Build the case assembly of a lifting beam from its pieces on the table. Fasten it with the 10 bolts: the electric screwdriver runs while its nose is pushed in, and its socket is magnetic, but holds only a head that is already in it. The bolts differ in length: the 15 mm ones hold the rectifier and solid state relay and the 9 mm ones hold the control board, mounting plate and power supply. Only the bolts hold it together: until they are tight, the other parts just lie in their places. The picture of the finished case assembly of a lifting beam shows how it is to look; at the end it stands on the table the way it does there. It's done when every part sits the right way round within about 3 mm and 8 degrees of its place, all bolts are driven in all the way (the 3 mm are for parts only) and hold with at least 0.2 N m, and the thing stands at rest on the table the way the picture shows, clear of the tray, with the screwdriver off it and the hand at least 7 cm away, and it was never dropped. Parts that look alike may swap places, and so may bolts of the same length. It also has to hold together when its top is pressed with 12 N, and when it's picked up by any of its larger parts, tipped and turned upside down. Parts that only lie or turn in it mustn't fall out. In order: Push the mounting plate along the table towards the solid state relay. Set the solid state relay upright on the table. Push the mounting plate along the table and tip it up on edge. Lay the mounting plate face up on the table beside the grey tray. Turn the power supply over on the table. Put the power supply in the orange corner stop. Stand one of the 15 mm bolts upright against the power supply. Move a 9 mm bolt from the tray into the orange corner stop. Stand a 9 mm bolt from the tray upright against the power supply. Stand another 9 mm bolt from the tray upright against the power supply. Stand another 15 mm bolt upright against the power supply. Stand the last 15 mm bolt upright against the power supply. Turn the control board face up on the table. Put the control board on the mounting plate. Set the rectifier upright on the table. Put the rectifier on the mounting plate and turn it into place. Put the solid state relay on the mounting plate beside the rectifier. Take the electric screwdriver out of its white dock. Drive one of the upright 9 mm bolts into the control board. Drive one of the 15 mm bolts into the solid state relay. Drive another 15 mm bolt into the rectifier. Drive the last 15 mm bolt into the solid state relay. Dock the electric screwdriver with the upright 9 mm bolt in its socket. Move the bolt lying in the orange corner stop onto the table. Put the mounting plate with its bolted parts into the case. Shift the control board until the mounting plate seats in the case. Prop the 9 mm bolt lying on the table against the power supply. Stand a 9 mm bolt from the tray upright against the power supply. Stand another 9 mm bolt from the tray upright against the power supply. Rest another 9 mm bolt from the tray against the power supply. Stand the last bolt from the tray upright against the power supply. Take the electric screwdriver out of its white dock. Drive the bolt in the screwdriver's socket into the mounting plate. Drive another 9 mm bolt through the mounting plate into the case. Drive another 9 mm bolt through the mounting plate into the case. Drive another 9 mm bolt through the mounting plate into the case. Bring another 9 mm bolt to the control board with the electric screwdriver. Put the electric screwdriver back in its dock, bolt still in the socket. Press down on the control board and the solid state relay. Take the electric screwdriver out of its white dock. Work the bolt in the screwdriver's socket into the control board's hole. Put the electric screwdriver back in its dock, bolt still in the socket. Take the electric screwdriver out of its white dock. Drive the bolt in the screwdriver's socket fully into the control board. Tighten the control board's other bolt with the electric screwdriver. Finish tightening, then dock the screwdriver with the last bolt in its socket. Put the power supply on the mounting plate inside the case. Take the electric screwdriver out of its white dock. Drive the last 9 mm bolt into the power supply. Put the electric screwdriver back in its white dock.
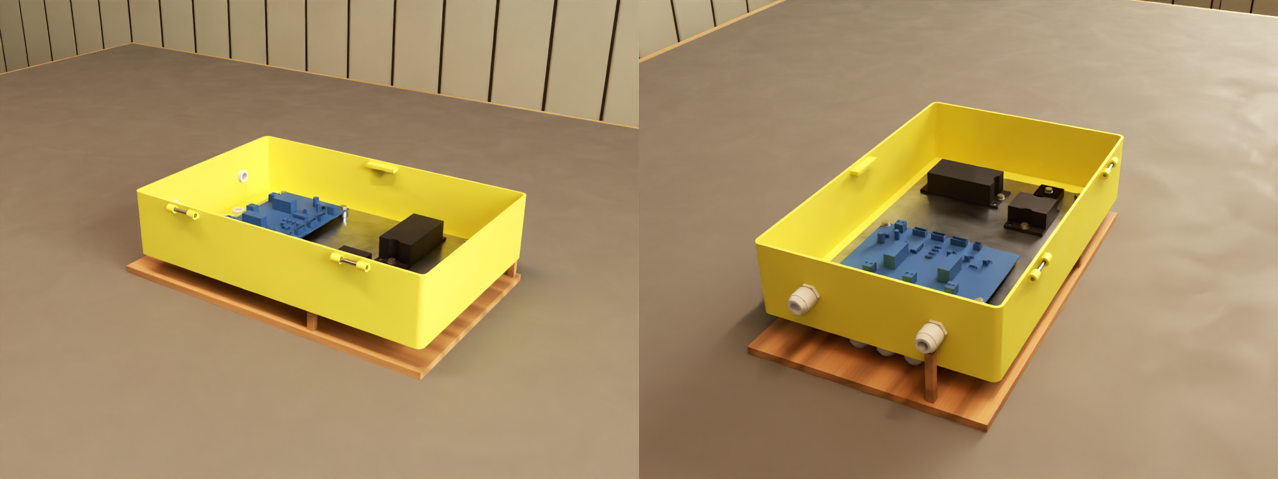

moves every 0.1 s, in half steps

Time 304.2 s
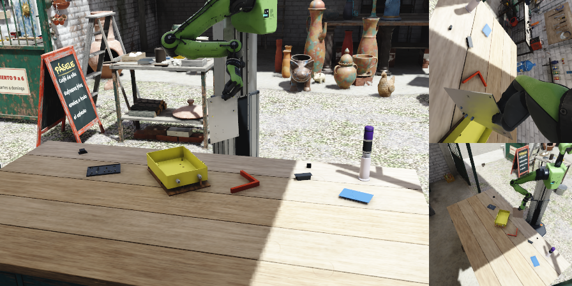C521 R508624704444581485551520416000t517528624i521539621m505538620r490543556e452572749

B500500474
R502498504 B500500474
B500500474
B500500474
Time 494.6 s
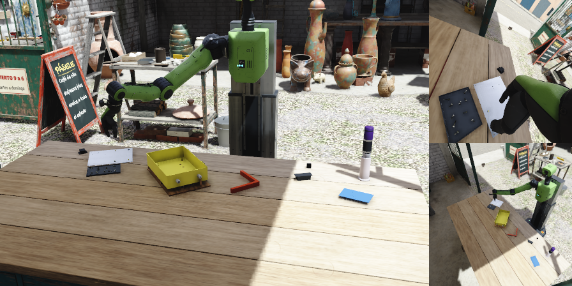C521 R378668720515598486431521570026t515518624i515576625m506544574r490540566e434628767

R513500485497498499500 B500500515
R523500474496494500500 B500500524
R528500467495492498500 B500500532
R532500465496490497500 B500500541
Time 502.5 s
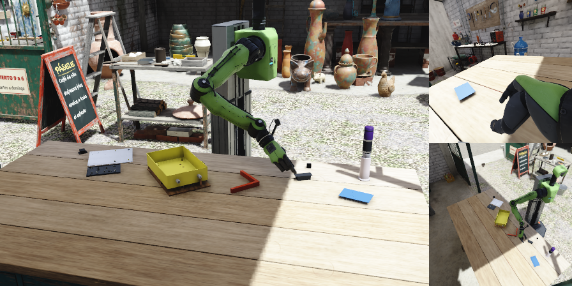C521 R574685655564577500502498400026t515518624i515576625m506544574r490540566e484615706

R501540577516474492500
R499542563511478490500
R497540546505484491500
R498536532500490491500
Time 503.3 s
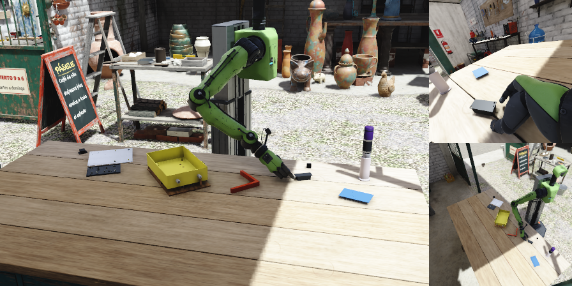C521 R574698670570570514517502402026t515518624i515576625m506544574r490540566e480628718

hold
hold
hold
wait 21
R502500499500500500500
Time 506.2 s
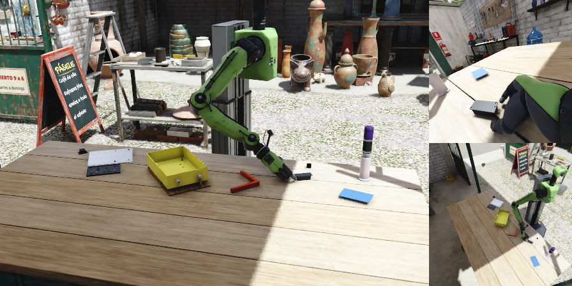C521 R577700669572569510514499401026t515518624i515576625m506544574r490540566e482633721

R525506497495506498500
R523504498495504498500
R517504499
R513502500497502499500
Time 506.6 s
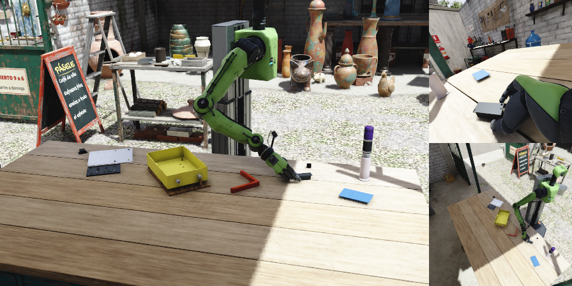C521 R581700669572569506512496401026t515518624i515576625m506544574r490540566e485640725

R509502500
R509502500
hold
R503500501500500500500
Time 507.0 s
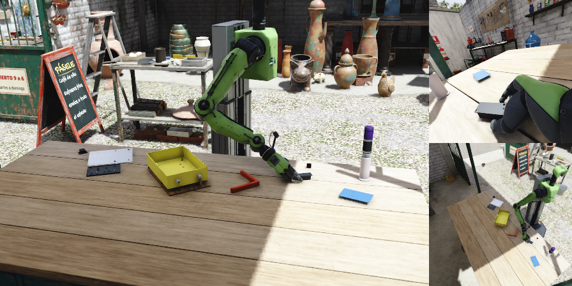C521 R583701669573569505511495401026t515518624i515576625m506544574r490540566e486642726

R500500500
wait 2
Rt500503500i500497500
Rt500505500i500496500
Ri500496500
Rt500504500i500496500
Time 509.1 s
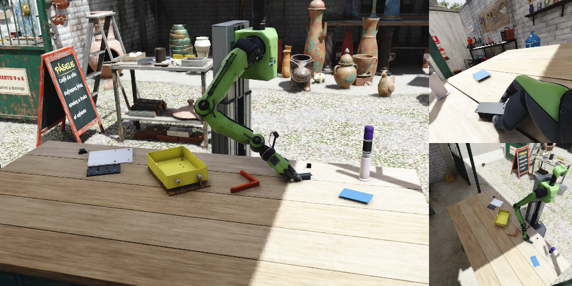C521 R582701669573569505511495401013t515528624i515566625m507544568r490541559e486642726

Rm500500497r500501497
Rm500500497
Rm500500497r500501498
Rm500501498
Rr500501499
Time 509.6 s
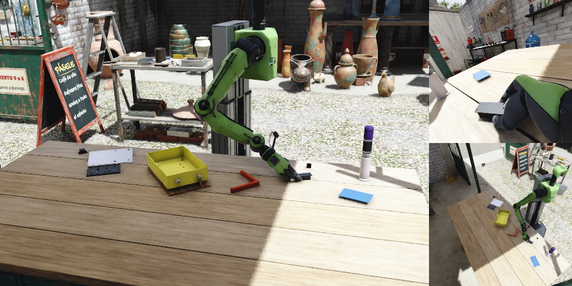C521 R582701669573569505511495401013t515528624i515566625m507545563r490543556e486642726

Rm500501499r500501499
hold
R500498500
R500494500
R500488500
R500484500
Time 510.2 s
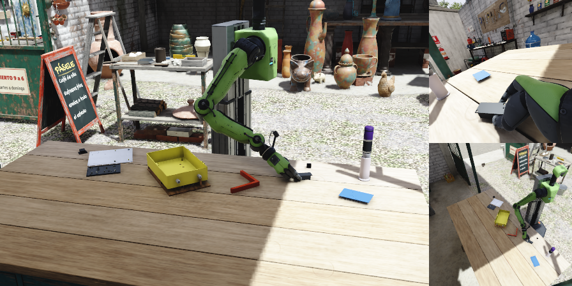C521 R582700669573569505511495401013t515528624i515566625m507545563r490543555e486641725

R500480500t501509498
R500474500503498501500
R500464500
R500460500504500503500
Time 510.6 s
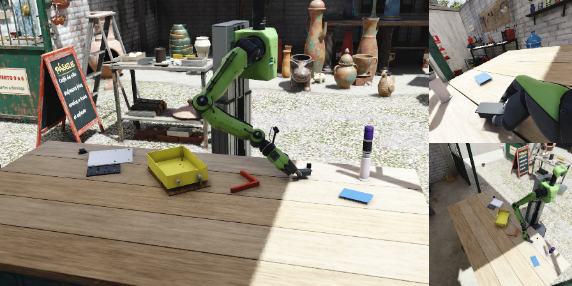C521 R582694669572569506512497401013t515528624i515566625m507545563r490543555e484635721

R502468499
R501482502
R501492502500498500500
hold
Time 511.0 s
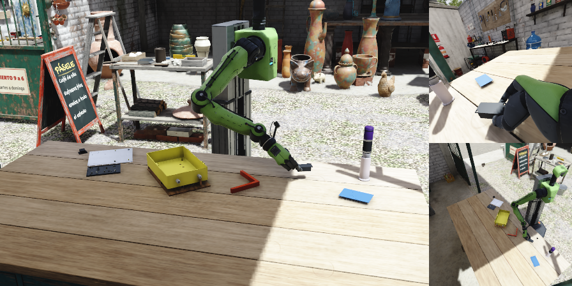C521 R583690669571570507512498401013t515528624i515566625m507545563r490543555e482630717

hold
hold
hold
R500500500
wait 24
R500498500497498504500
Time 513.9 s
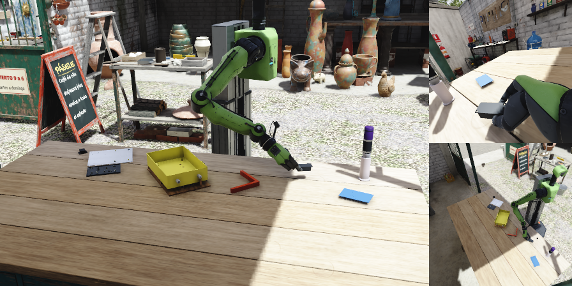C521 R582690669571570508513498401013t515528624i515566625m507545563r490543555e482630717

R503496501492494506500
R504494503487488510500
R504492503483484515500
R504492500477482517500
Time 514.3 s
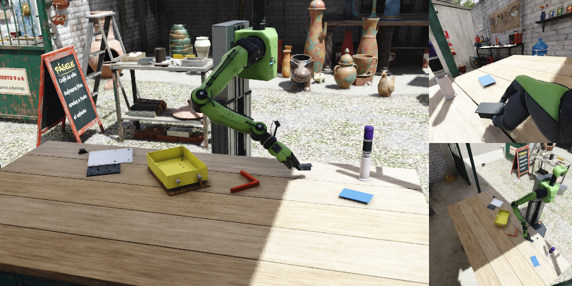C521 R583689669564576506522489403013t515528624i515566625m507545563r490543555e483628716

R504490500475482518500
R505490502474480521500
R505490502474480521500
R504492500474482521500
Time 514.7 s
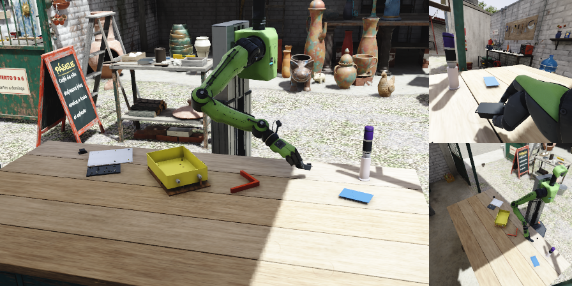C521 R583688669553585499537476411013t515528624i515566625m507545563r490543555e483627714

R504492500474482521500
R504492500474482521500
R504492500474482521500
R504492498474482521500
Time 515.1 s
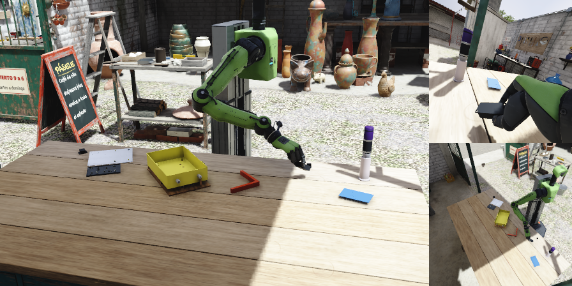C521 R583686668540591488553467422013t515528624i515566625m507545563r490543555e484627714

R504492498474482521500
R505494497474482521500i502490498
R506494499474482521500
R504494498473484522500
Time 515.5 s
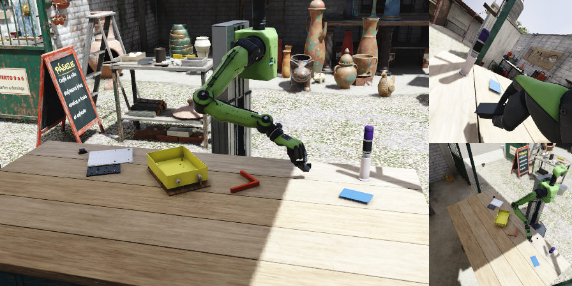C521 R584685667529593475567462436013t515527624i516566625m507545563r490543555e485629714

R505494497473484522500
R505496497473484522500
R504496498475484523500
R503496496475484523500
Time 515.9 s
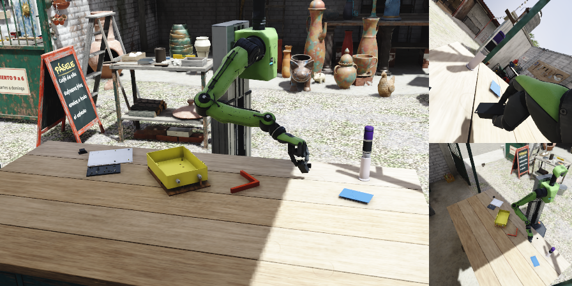C521 R584684666517590460580463452013t515527624i516566625m507545563r490543555e486633716

R505498497475484523500
R505500497475484523500
R507498497474484524500i501491497
R506498495474484525500
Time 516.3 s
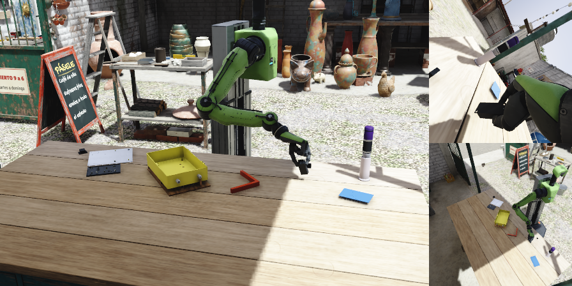C521 R585684665508584446590470468013t515527624i516566625m507545563r490543555e489637718

R505500496476484525500
R506502495476484525500
R507504497476484525500
R507504497478484524500
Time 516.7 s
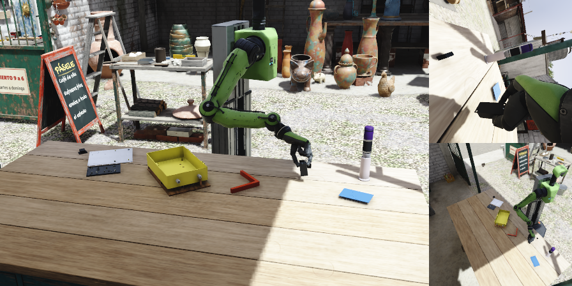C521 R586684663502574433597482483013t515527624i516566625m507545563r490543555e492643721

R505506497479484521500t502509498
R505508497483486519500
R505508497485488516500
R504510498490490511500t500510498
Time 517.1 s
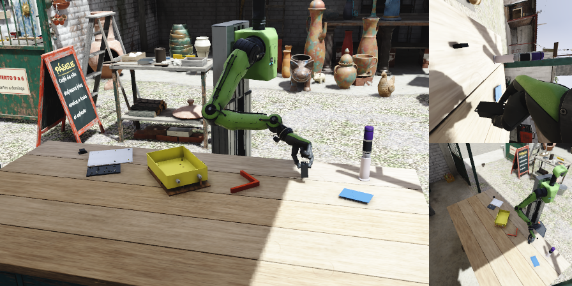C521 R587685662500565424600494494014t516527624i516566625m507545563r490543555e495647724

R502512499493492508500
R502514499495494504500
R502516499
R500514500
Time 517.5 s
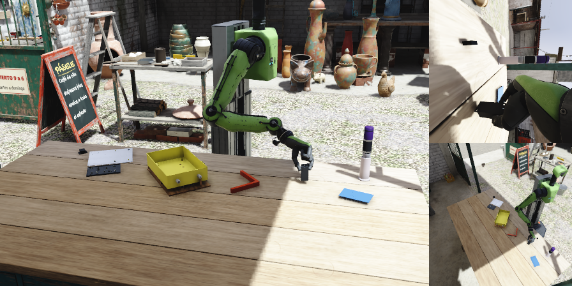C521 R587688662501563422600496498014t516527624i516566625m507545563r490543555e496649726

hold
hold
hold
R501500502498500501500
hold
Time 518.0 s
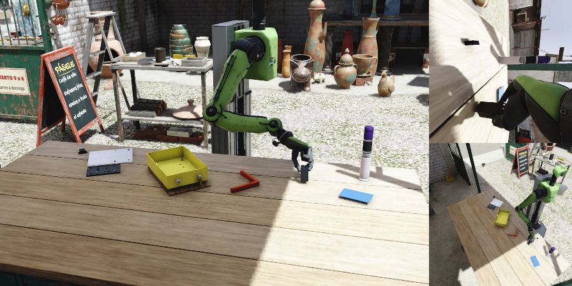C521 R587689662500563422600497498014t516527624i516566625m507545563r490543555e496649726

R500498500500500500500
hold
R500500500
hold
hold
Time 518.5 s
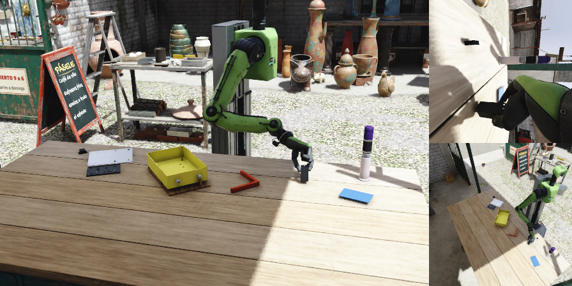C521 R587689662501563422600497498014t516527624i516566625m507545563r490543555e496649726

R501504502
R501506502
R500506500
R500504500
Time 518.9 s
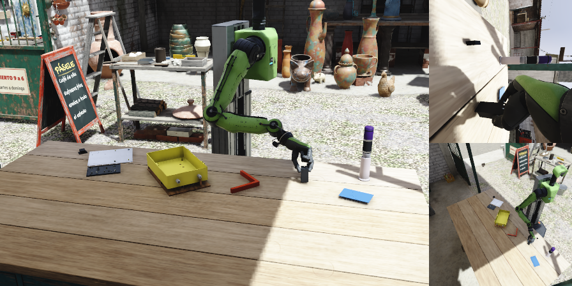C521 R587690662501563423600497498014t516527624i516566625m507545563r490543555e496650727

hold
hold
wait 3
R499500503
R500502509500498500500
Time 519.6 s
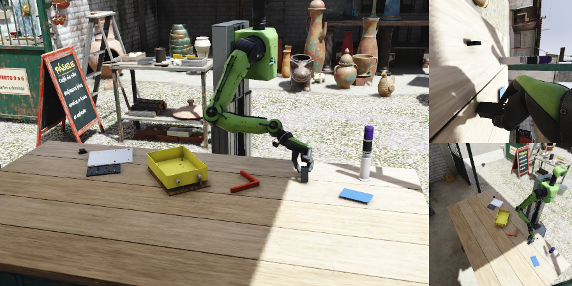C521 R587690662501563423600497498013t515527624i516566625m507545563r490543555e496650727

R501502515500496500500
R500504520500494500500i501491498
R499506521500494500500
R499508521500494500500
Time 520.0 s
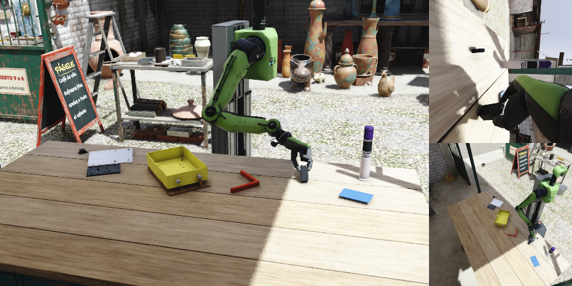C521 R587691666504563423600497502012t515528624i515565625m507545563r490543555e495650728

R500508520500494500500t502510498i501491498
R500510520i501491498
R500510518500496500500
R500512518500496500500t501509498i501491498
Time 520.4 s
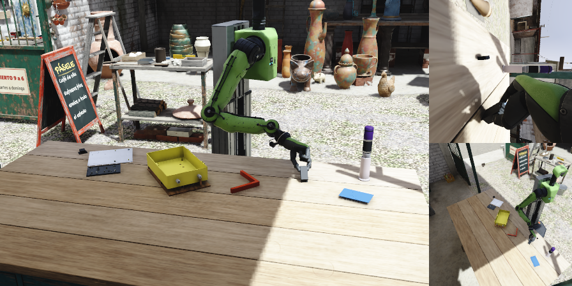C521 R588693670506563423600497506009t516530624i515563625m507545562r490543555e494651731

R501514515500496500500
R501514515500496500500t501509498
R500516513500496500500
R499518512500496500500i501491498
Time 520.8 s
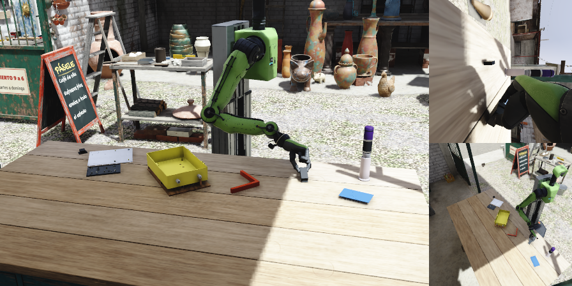C521 R588696673508563423600497508009t516531624i515563625m507545562r490543555e493652734

R501518511
R501516511500498500500
R500516509500498500500
R499518507500498500500
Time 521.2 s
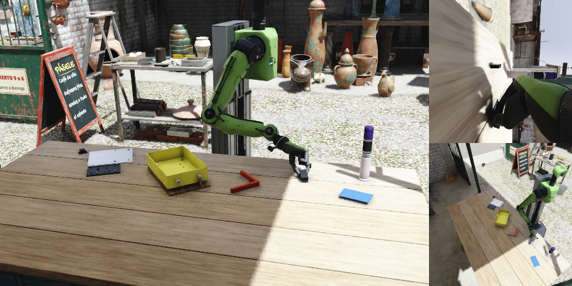C521 R588699674510563423599497510008t516531624i515563625m507545562r490543555e494654737

R499518507
R500512504
Rt501510497i502490497
hold
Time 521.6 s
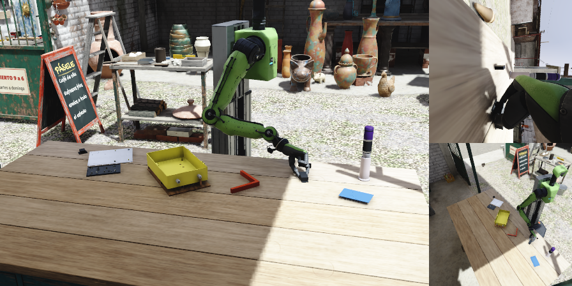C521 R588701675510563423599497511008t516531624i515563625m507545562r490543555e495655738

hold
Ri501490497
Rt501507498i501492498
Rt500502499i500497499
Rt500499500i500501500
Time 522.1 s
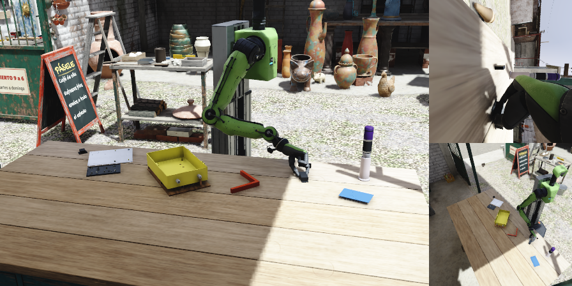C521 R588701675510563423599497511009t516530624i515563625m507545562r490543555e495655738

Rt500498500i500502500
Rt500497500i500503500
Rt500496500i500504500
Rt500490500i500510500m500499505r500498505
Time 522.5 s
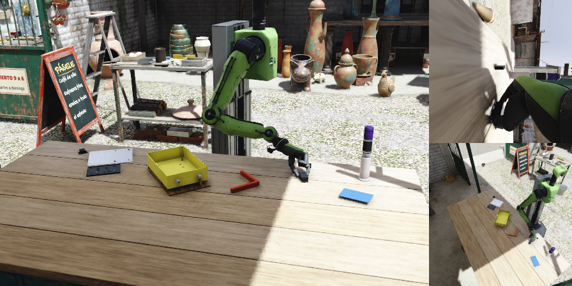C521 R588701675510563423599497510014t515527624i515567625m507545562r490543555e495655738

Rm500498507r500499505
Rm500499508r500499505
Rm500500506r500499506
Rm500500505
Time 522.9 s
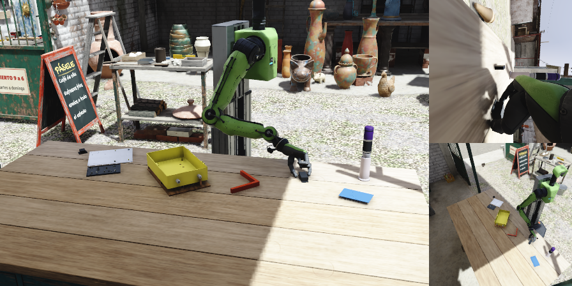C521 R588701675510563423599497510026t515519624i515575625m507544572r490541563e495655738

Rr500499504
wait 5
R500498500
R500494500
R500488500
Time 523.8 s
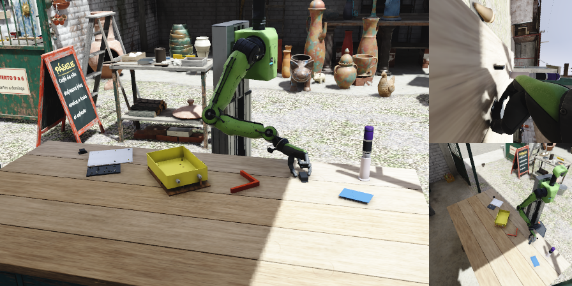C521 R588701675510563423599497510026t515518624i515575625m507543574r490540566e494655738

R501484502
R501488502
R500494500
hold
